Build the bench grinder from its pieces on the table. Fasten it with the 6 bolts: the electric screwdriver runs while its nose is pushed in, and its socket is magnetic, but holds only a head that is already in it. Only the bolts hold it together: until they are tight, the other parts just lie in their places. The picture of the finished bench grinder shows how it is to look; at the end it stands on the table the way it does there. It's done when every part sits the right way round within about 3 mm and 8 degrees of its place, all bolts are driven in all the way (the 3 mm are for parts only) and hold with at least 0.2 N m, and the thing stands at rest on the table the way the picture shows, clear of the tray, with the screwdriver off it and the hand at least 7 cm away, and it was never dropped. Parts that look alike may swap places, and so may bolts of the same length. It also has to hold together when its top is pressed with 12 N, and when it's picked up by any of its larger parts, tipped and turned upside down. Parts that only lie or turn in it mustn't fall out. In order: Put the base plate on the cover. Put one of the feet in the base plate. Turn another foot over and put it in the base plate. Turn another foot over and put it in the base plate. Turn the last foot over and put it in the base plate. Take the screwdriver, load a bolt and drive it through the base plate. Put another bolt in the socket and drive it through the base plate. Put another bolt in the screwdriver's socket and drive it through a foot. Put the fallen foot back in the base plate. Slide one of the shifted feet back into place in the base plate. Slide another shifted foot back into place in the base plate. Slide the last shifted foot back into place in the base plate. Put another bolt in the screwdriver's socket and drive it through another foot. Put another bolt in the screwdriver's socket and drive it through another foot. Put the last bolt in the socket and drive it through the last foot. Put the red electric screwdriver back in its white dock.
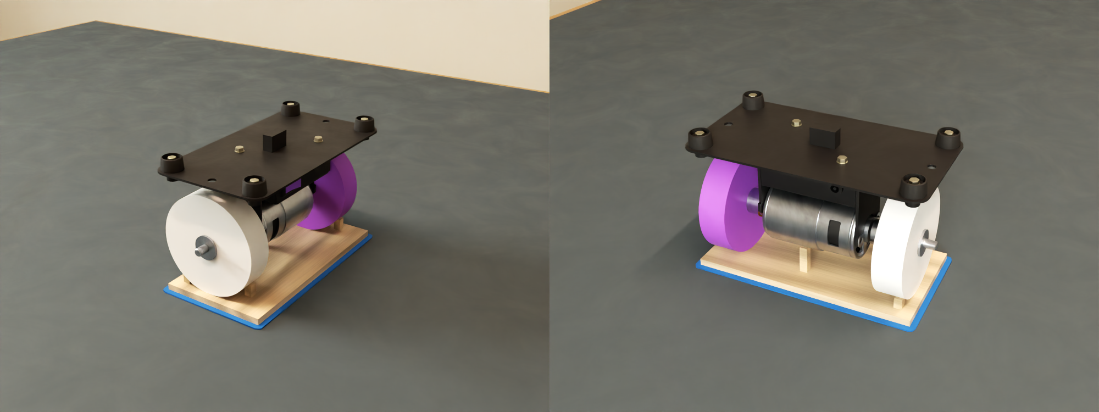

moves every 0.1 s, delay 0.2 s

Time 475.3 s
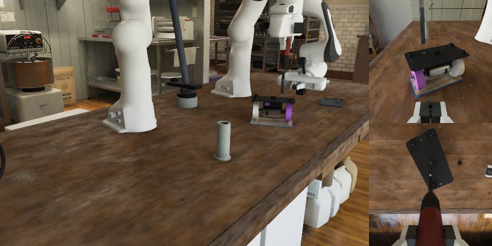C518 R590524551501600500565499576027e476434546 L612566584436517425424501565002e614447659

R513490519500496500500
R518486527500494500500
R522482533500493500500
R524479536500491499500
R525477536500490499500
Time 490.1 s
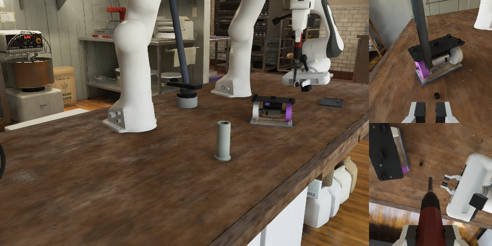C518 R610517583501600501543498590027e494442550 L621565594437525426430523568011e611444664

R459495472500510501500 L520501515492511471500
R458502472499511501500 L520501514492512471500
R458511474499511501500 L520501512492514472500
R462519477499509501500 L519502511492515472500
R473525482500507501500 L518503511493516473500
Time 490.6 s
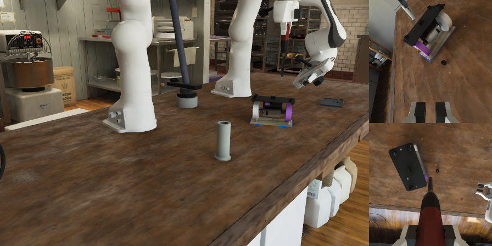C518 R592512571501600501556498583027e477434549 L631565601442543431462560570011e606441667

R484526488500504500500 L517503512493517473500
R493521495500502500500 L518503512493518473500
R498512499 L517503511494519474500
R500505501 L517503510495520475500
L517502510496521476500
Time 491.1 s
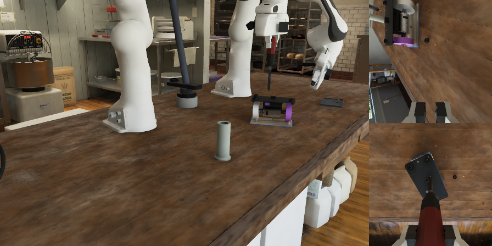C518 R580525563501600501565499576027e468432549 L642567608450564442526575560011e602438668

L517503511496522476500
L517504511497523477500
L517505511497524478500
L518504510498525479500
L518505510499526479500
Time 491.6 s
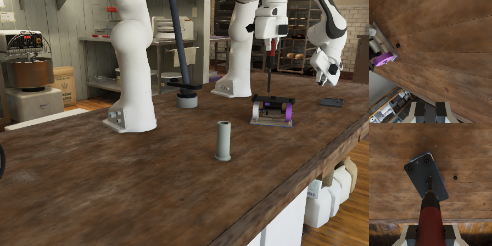C518 R580526563501600501565499576027e468432549 L650568614459578453572559536011e601438668

L517505510500526480500
L517505510500527481500
L518506510501527483500
L519508510502528484500
L519509511503528484500
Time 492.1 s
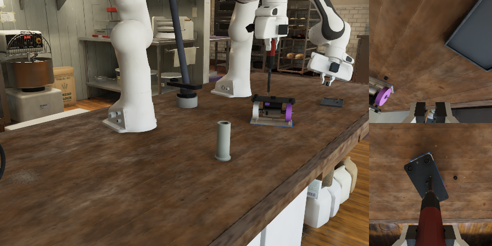C518 R580526563501600501565499576027e468432549 L659571620472590468596527492011e601438668

L518509511503528485500
L518510511504528487500
L519513511505529488500
L519515510506528488500
L517519509506527490500
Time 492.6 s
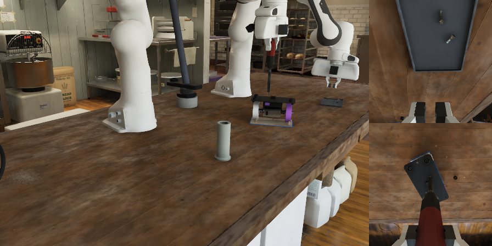C518 R580526563501600501565499576027e468432549 L671576626487598485579502439011e607441666

L515522508506526491500
L510523506506521493500
L505521503505515495500
L502518502502507497500
L500514501
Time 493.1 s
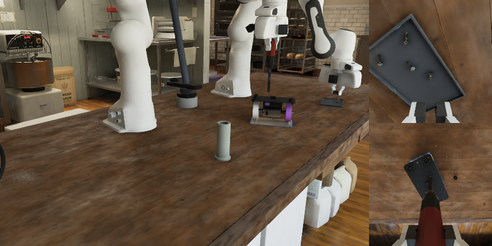C518 R580526563501600501565499576027e468432549 L678585630498600498545499411011e614446663

L500508501
hold
L500500500
hold
hold
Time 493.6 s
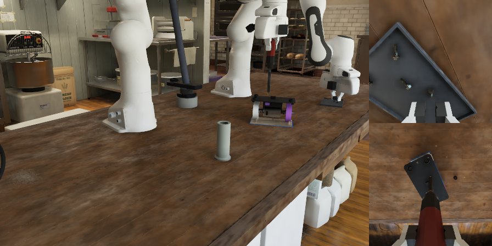C518 R580526563501600501565499576027e468432549 L679591631501600500539500408011e618450661

hold
hold
hold
hold
hold
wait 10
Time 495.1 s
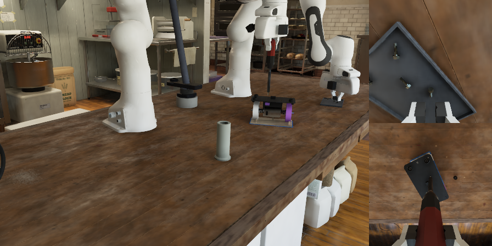C518 R580526563501600501565499576027e468432549 L679591631501600500540500408011e618450661

hold
hold
hold
hold
hold
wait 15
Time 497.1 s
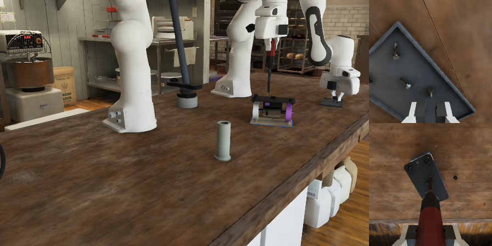C518 R580526563501600501565499576027e468432549 L679591631501600500540500408011e618450661

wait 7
R501501500 L500501500
R501504499 L500503500
R500506499 L500506499500501500500
R499505499 L500507499
R499503500 L499507499
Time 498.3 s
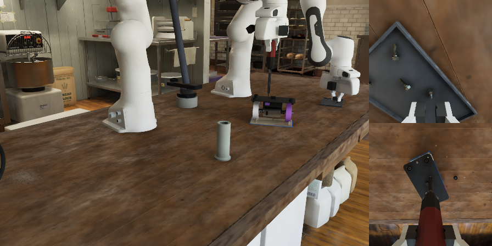C518 R580527563501600501565499576027e469432549 L679592631501600500539500408011e618450661

R500501500 L500505500
R500500500 L500503500
R500500500
R500501500 L500501500
L500502500
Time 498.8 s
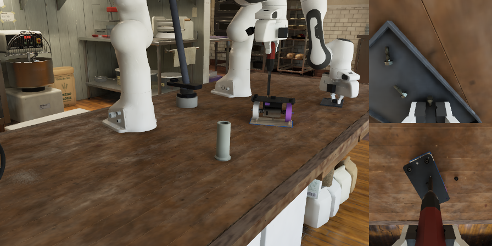C518 R580528563501600501565499576027e469432549 L679595630501600500539500408011e620452660

R500501500 L500502500500500500497
R500501500 L500500500500500500506
R500501500 L500500500500500500497
hold
hold
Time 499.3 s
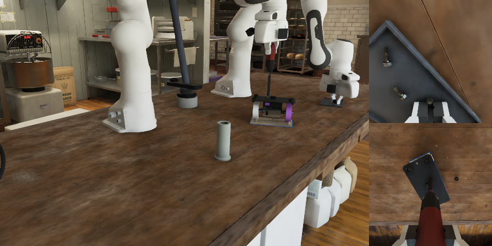C518 R580529563501600501565499576027e470432549 L679595630501600500539500408005e621452660

hold
hold
hold
hold
hold
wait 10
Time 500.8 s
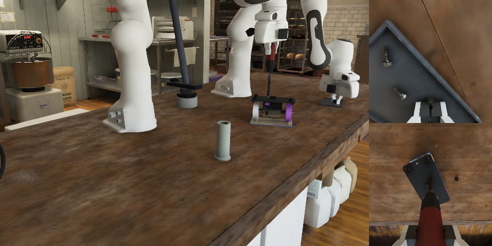C518 R580529563501600501565499576027e470432549 L679595630501600500539500408002e621452660

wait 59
R500500500
hold
hold
R500500500
hold
R500501500
R500501499
R501501499
hold
hold
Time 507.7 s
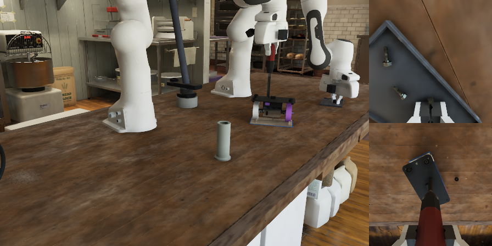C518 R580530563501600501565498576027e470432549 L679595630501600500539500408002e621452660

R500500500499500500500
hold
hold
hold
hold
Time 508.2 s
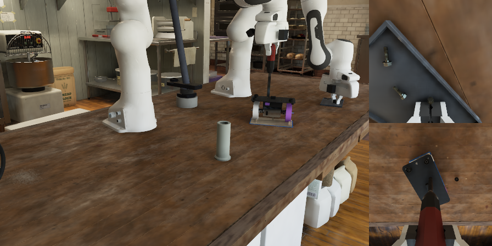C518 R580530563501600501565499576027e470432549 L679595630501600500539500408002e621452660

hold
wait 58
R500501499
R500503499
R500505500
R500505500
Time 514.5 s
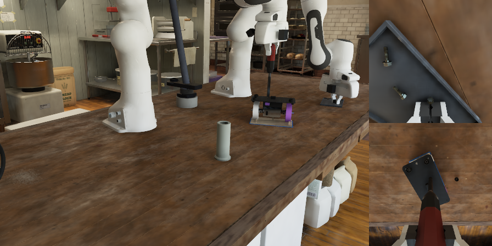C518 R580530563501600501565499576027e470432549 L679595630501600500539500408002e621452660

R499505500
R499505499
R499506499
R500506499
hold
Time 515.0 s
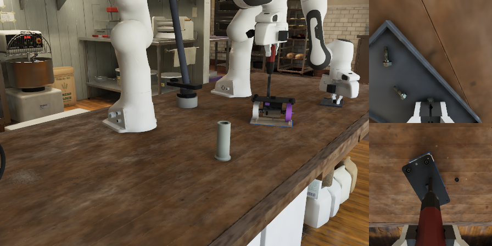C518 R580531563501600501565498576027e471433549 L679595630501600500539500408002e621452660

R500506500
R499507500
hold
hold
hold
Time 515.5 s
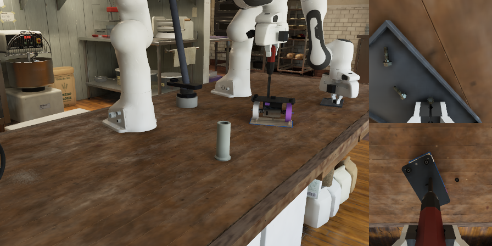C518 R580531563500600501565499576027e471433549 L679595630501600500539500408002e621452660

hold
hold
R499507499
hold
hold
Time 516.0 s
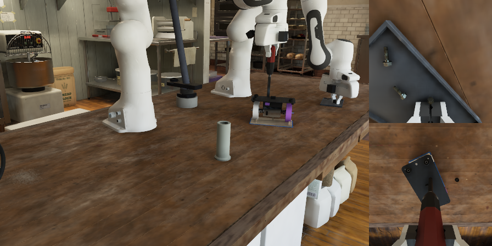C518 R580531563501600501565499576027e471433549 L679595630501600500539500408002e621452660

hold
R500507500
hold
hold
R499507499
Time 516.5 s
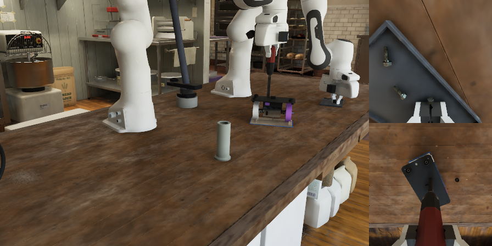C518 R580532563500600501565499576027e471433548 L679595630501600500539500408002e621452660

hold
hold
hold
hold
hold
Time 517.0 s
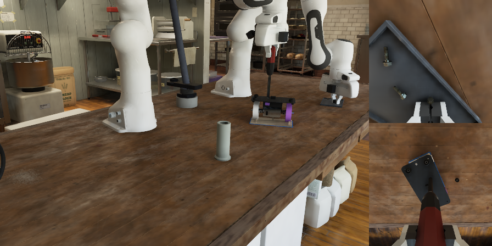C518 R580532563500600501565499576027e471433548 L679595630501600500539500408002e621452660

hold
hold
hold
hold
R499507500
